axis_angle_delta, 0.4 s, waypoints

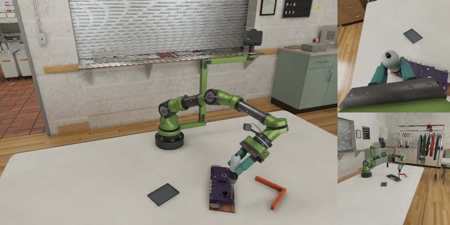R 534 92 179, 1 -76 -65, -100 0 -1, 37. Camera 1160 -344 725, -88 26 -40, 29 96 -2

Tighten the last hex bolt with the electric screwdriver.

position: 0.1 0.0 0.2; rotation: 0.43 -0.90 -0.06 0.5; gripper: 2.8
